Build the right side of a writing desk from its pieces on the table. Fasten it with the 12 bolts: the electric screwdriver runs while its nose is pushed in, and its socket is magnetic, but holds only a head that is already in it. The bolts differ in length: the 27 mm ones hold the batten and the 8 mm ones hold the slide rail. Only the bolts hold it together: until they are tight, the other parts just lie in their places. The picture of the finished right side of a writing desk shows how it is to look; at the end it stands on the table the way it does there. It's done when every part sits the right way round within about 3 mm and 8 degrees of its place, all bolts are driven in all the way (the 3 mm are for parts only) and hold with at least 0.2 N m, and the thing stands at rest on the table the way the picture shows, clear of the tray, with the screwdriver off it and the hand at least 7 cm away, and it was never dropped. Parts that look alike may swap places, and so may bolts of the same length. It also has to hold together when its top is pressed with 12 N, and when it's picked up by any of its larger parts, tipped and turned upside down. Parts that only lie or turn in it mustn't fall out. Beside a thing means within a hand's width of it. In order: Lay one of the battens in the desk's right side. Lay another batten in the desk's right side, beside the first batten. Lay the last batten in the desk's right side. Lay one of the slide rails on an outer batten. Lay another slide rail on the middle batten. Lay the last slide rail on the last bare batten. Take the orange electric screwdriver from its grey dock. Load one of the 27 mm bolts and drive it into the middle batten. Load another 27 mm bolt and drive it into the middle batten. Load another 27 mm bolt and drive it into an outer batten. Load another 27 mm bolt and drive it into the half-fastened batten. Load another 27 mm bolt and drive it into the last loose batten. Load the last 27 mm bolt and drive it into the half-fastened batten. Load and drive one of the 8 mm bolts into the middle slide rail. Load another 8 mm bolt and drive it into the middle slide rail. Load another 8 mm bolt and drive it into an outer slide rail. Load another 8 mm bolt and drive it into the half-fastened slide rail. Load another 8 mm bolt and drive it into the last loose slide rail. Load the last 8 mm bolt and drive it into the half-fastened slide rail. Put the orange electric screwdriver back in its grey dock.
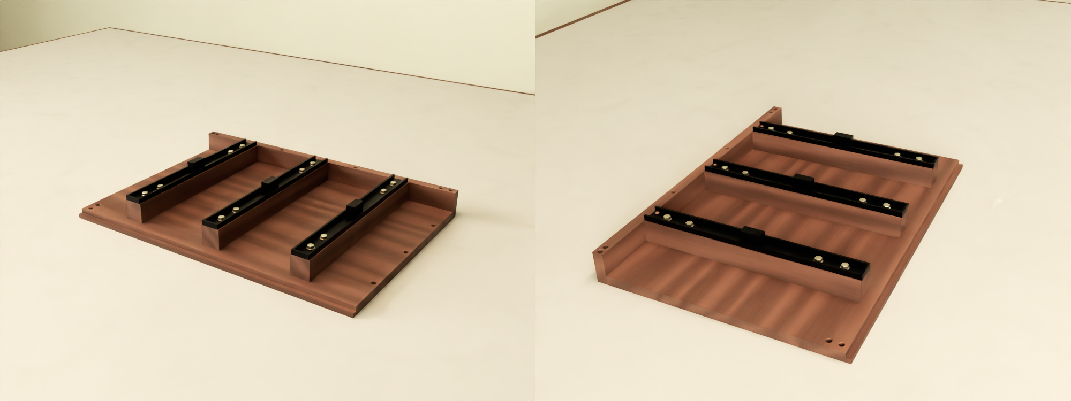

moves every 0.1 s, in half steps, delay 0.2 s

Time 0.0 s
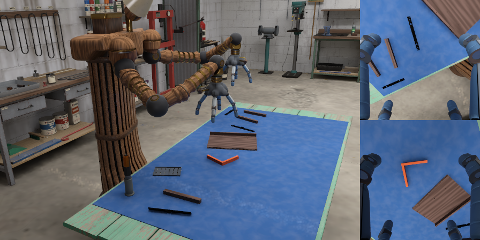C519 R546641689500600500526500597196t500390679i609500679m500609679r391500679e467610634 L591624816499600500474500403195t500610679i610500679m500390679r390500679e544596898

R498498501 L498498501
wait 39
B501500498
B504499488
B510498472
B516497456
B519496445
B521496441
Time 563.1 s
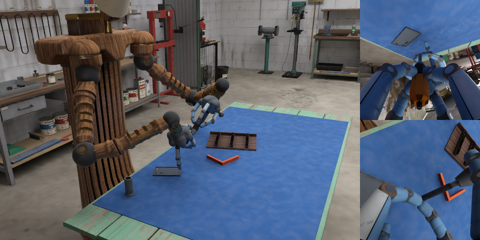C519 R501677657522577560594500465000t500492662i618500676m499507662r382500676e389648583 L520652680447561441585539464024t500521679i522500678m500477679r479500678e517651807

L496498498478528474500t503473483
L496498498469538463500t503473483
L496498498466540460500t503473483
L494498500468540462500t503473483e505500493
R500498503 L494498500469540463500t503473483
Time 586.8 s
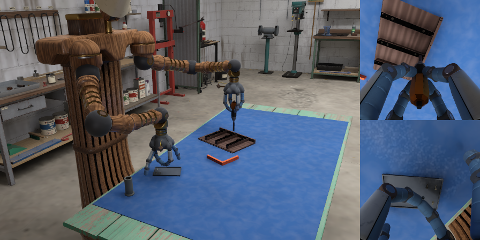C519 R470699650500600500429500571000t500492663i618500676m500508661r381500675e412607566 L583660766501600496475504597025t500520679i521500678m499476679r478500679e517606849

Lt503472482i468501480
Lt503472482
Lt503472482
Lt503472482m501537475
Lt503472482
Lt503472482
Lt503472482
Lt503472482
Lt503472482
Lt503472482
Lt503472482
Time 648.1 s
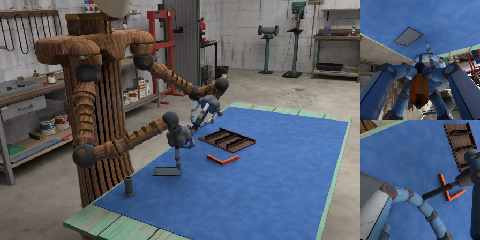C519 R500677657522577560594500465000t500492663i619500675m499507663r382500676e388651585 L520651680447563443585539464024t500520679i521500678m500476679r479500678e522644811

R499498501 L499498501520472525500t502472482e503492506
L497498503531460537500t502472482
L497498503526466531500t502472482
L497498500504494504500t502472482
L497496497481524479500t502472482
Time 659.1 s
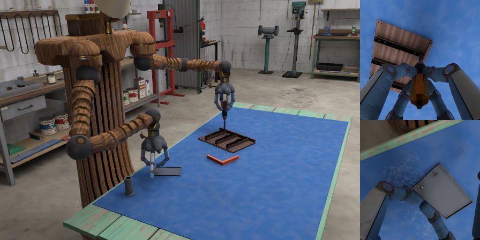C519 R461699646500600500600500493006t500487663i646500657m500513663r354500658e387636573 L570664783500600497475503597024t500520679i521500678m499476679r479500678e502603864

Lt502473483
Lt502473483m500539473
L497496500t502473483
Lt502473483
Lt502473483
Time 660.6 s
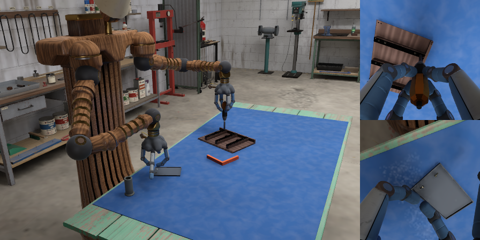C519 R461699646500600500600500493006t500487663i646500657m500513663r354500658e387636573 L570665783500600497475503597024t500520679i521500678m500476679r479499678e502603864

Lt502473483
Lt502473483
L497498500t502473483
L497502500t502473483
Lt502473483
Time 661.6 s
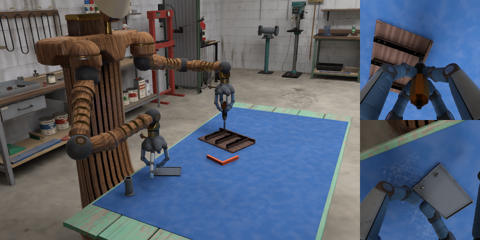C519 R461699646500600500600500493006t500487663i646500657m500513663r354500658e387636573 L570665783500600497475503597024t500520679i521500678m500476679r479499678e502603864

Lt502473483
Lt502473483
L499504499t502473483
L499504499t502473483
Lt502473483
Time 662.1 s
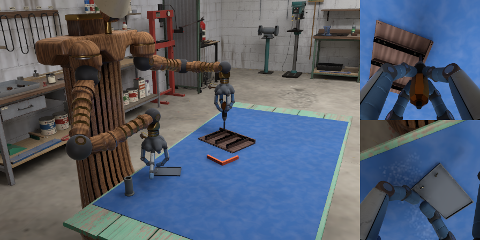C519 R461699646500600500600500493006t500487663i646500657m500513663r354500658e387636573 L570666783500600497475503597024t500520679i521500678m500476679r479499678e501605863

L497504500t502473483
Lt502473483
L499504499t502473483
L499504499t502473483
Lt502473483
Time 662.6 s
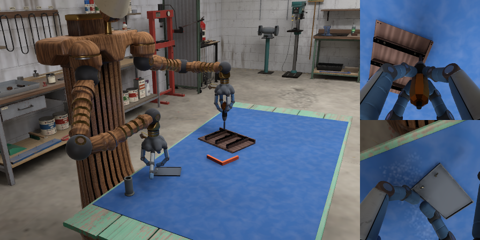C519 R461699646500600500600500493006t500487663i646500657m500513663r354500658e387636573 L570666783500600497475503597024t500520679i521500678m500476679r479499678e501606863

L496506498t502473483
Lt502473483
Lt502473483
Lt502473483
Lt502473483
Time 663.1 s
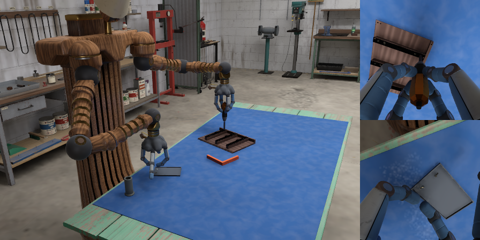C519 R461699646500600500600500493006t500487663i646500657m500513663r354500658e387636573 L570666783500600497475503597024t500520679i521500678m500476679r479499678e501606863

R497508500500500503500 Lt502473483
R497520500501502510500 L499504499t502473483
R499532501502502517500 L499506499t502473483
R501542501501500521500 Lt502473483
R500538500501500516500 Lt502473483
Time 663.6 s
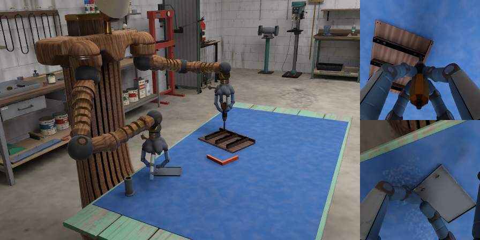C519 R460702646495600501600505492006t500487663i646500657m500513663r354500658e388637574 L570666783500600497475503597024t500520679i521500678m500476679r479499678e501606863

R499526501501500507500 Lt502473483
R499518501 Lt502473484
R500514500 Lt502473483
R499506499 Lt502473483
R497504500 Lt502473483
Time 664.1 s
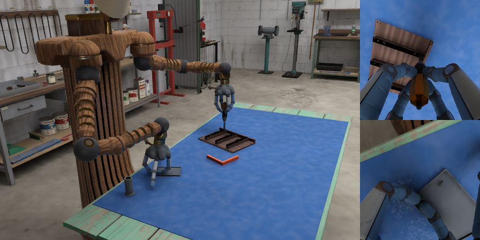C519 R461710647485599501598515492006t500487662i646500657m500512662r354500658e393640577 L570667783500600497475503597024t500520679i521500678m500476679r479499678e501606863

Rt500503501m500498501 L499506499t502473483
Rt500504501m500497501 Lt502473483
Rm500497501 Lt502473483i473501483
Rt500503501m500497501 L496504498t502473483
Rt500499500m500500501 Lt502473483
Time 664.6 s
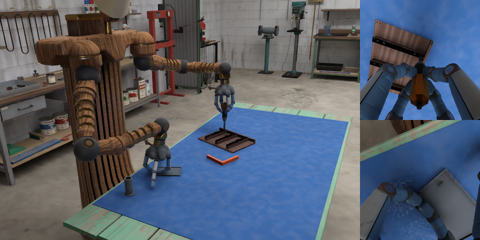C519 R461710647485599501599515492000t500492662i646500657m500509661r354500658e393640577 L570667783500600497475503597024t500520679i521500678m500476679r479499678e501606863

Rt500502498i497500502m500497498r504500503 Lt502473484
Rt500503498i493500506m500495497r508500506 L499506499t502473484r530499481
Ri493500506r508500506 L499506499500500500500t501474484i475507485m507539473r532494480
Ri492500506r508500506 Lt501474483i476509485m510539472r533492479
Ri492500506r508500506 Lt501473484r532496480
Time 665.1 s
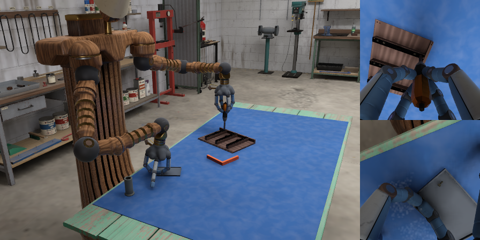C519 R461710647485599501599515492000t500492662i643500660m500508661r358500661e393640577 L570667783501600497474503597024t500520679i518495677m491476679r476504679e501606863

Ri492500506r508500505 Lt501473483i474503484m502539472
Ri492500505r508500505 Lt501473483i472502483
Rt500503498i492500505r508500505 Lt501473483i472501483m499539473r529500482
Rr508500505 Lt501473483
R496494498i492500505r508500505 Lt501473483
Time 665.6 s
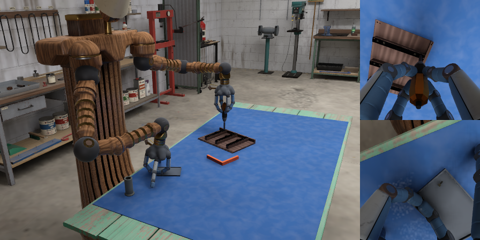C519 R461710647485599501599515492000t500492662i634500668m500508662r367500667e393640577 L570667783500600497475503597024t500520679i522501678m502476679r479498678e502606863

R496482498500500497500 L496506498t501473483
R497464497498500489500i492500505r508500505 Lt501473483m498539473
R497448494498500480500i494500503r507500504 Lt501473483
R496450496499500482500r506500503 Lt501473483
R494464497499500484500i497500501 Lt501473483i472501483r529500482
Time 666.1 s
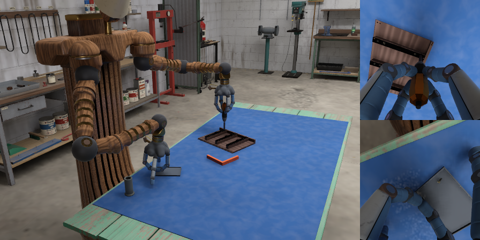C519 R461704646491600500599509492000t500492663i624500673m500508662r376500673e392638576 L570667783500600497475503597024t500520679i522501678m501476679r479499678e501606863

R497482497i497500501 L499506499t501473483
Lt502473483
R499498499 Lt502473483i472500483r529501481
Lt502473483
Lt502473483
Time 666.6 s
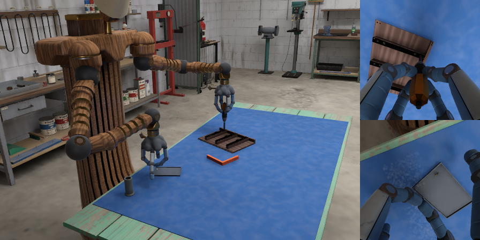C519 R460698646500600500600500492000t500492663i619500676m500508662r381500675e386636574 L570667783500600497475503597024t500520679i522500678m501476679r479499678e501606863

Lt502473483i472501483
Lt502473483
Lt502473483
Lt502473483
Lt502473483
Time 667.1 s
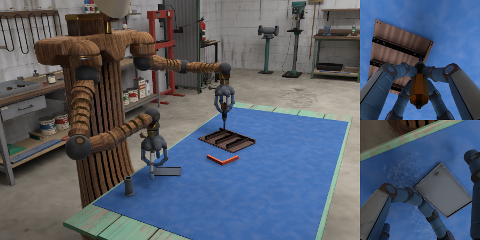C519 R460698646500600500600500492000t500492663i618500676m500508662r381500675e386636573 L570667783500600497475503597024t500520679i522500678m500476679r479499678e501606863

Lt502473483
Lt502473483
Lt502473483
Lt502473483
Lt502473483
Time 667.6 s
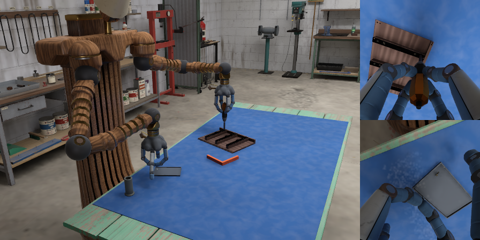C519 R460698646500600500600500492000t500492663i618500676m500508662r381500675e386636573 L570667783500600497475503597024t500520679i522500678m500476679r479499678e501606863

Lt502473483
Lt502473483
Lt502473483
Lt502473483r529501482
L499504499t502473483
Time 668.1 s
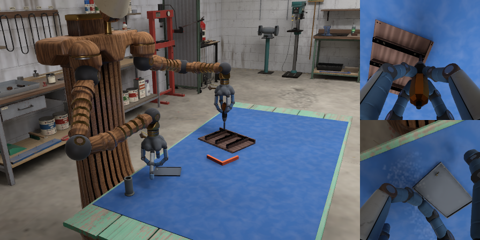C519 R460698646500600500600500492000t500492663i618500676m500508662r381500675e386636573 L570667783500600497475503597024t500520679i522500678m500476679r479499678e501606863

L499498499t502473483
L497490500t502473483i472500483
L497492500t502473483m499539472
R497500500 Lt502473483
L497500497t502473483
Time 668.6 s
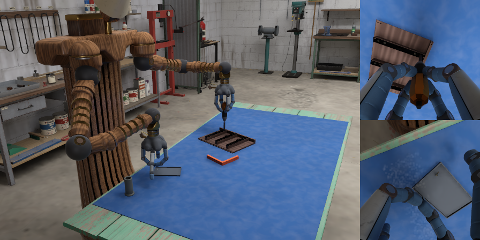C519 R461698646500600500600500492000t500492663i618500676m500508662r381500675e386636573 L570666783500600497475503597024t500521679i521500678m500476679r479500678e502606863

L497504497t502473483
L499508499t502473483
L499510499t502473483i472501483
Lt502473483
Lt502473483i474504484m504539472r531496480
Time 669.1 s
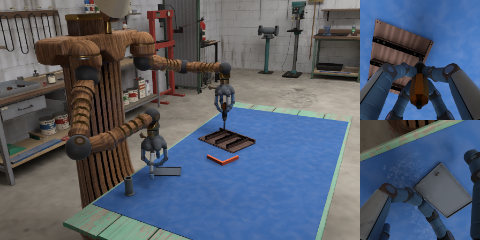C519 R460698646500600500600500492000t500492663i618500676m500508662r381500675e386636573 L570667783500600497475503597024t500520679i521499678m498476679r479501678e502606863

Lt501473483i477509485m510539473r533492480
Lt501473483m510539473
Lt501473483
Lt501473483i473503484r530498481
Lt501473483i472502483m499539473r529499482
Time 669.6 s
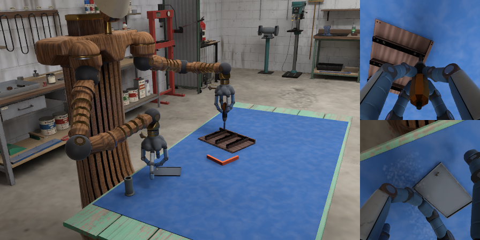C519 R460698646500600500600500492000t500492663i618500676m500508662r381500675e386636573 L570667783500600497475503597024t500520679i522500678m501476679r479499678e502607863

Lt501473483r528500482
Lt501473483i471501483
Lt501473483
Lt501473483
Lt501473483
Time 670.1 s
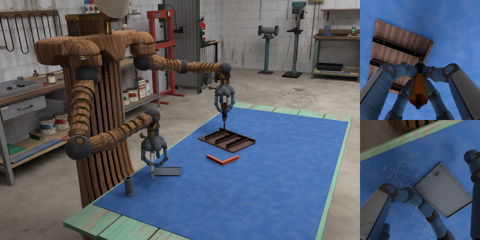C519 R460698646500600500600500492000t500492663i618500676m500508662r381500675e386636574 L570667783500600497475503597024t500520679i522501678m501476679r480499678e502607863

Lt502473483m498539472r528500482
Lt502473483
L500502503499500501500t502473483i472501483
L505498514491500505500t502473483
L506494516488500505500t502473483r529500482
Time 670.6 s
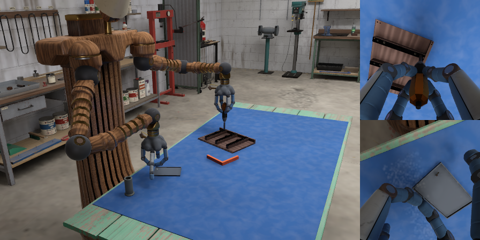C519 R460698646500600500600500492000t500492663i618500676m500508662r381500675e386636573 L570667783500600497475503597024t500520679i522500678m501476679r479499678e502607863

L502494509t502473483i472501483
L496496498501500499500t502473483
L489494485509500495500t502473482
L489490483510500493500t502473482
L493484490t502473483
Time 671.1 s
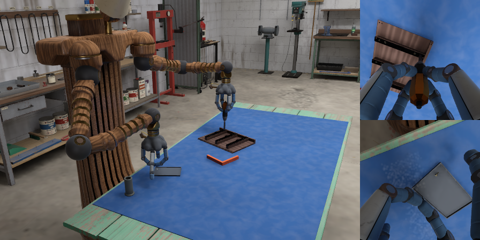C519 R461698646500600500600500492000t500492663i618500676m500508662r381500675e386636573 L571666784498600493474506597024t500521679i522500678m500477679r479499678e500607863

L494474497501500499500t502473483r529500481
L496468498t502473482e508478500
L497472500t502473482
L497484500t502473482i472500483
Lt502473483
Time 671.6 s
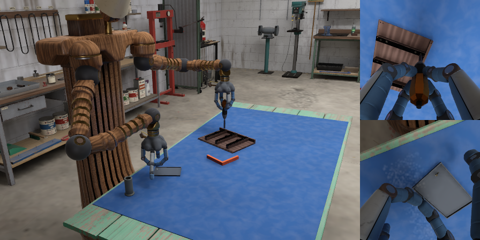C519 R460698646500600500600500492000t500492663i618500676m500508662r381500675e386636573 L570661782500600497475503597024t500521679i522500678m500477679r479500678e502604863

Lt502473483
Lt502473483
Lt502473482i472501483
Lt502473482
Lt502473483
Lt502473483
Lt502473483
Lt502473483
Lt502473483
Lt502473483
Lt502473483
Lt502473483
Lt502473483
Lt502473483
Lt502473483
Lt502473483
Lt502473483
Lt502473483
Lt502473483m499539473
Lt502473483
Lt502473482
Lt502473482
R499496499 L497492500t502473482
R501484499 L496478498t502473483
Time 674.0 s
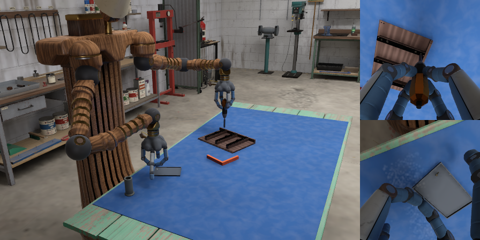C519 R460698646500600500600500492000t500492663i618500676m500508662r381500675e386636573 L570661783500600497475503597024t500521679i522500678m500477679r479500678e502603863

R508470500501502499500 L493462493500502500500t502473483
R524456502509504498500e517492495 L490446477497510503500t502473483
R539448504517506495500 L482438457491520505500t502473483
R558458507532512490500 L470454432484532509500t502473483e531494477
R569474510542518486500 L462476415480542513500t502473483
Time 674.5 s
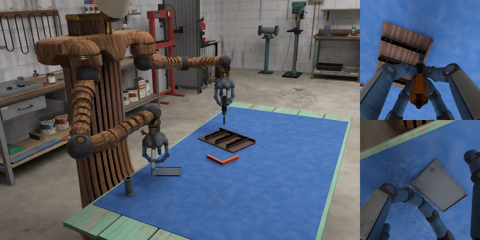C519 R464692646501600503600500490000t500492663i618500676m500508662r381500675e388635573 L569653780499600496478504597024t500521679i522500678m500477679r479500678e504599863

R573484509547520486500 L461488408477544513500t502473483
R573488509549518488500 L463492407474544510500t502473483e536532462
R572490507549518488500 L466494407473542509500t502473483
R565492505544516489500 L466494407471542507500t502473483
R547494503534512493500 L460494404470542506500t502473483e529544452
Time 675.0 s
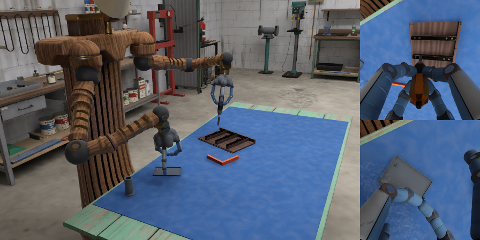C519 R481684649511593534597497476000t500492663i618500676m500508662r381500675e383645579 L561647760486597482510519598024t500521679i522500678m500477679r479500678e513603855

R528496504523508495500 L456494402469540504500t502473483
R513500502512504495500 L456492405467540503500t502473483e522550450
L458492411465538503500t502473483
L463492412463536501500t502473483e515552448
L461492411463536499500t502473483
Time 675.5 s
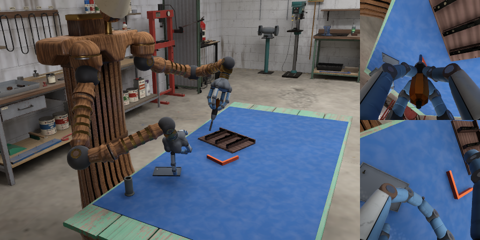C519 R495682652522577560594500466000t500492663i618500676m500508662r381500675e381654587 L549645730469588464547548574024t500521679i522500678m500477679r479500678e521615841

R497498500 L461492411462534497500t502473483
L460494409461532496500t502473483e507556442
L457496409461528496500t502473483
L457498412463526496500t502473483e501552442
L456508423470520495500t502473483
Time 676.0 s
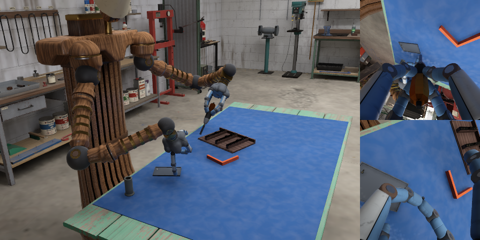C519 R495682652522577560594500465000t500492663i618500676m500508662r381500675e380654587 L538644704454572448567566533024t500521679i522500678m500477679r479500678e524630826

L454518439479512495500t502473483
L451528453487506498500t502473483
L451532464494502500500t502473483e484534480
L461526476497500500500t502473483
L477516483t502473483r529500482
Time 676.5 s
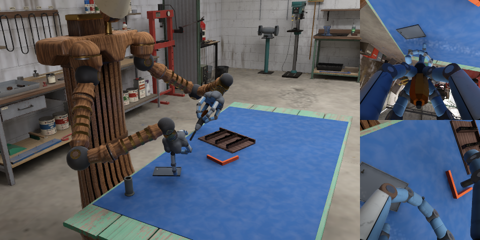C519 R495682652522577560594500465000t500492663i618500676m500508662r381500675e381654587 L526647684447561441573568505024t500521679i522500678m500477679r479500678e522643813

L489506494t502473483
Lt502473483
Lt502473483
L499498501t502473483
Lt502473483
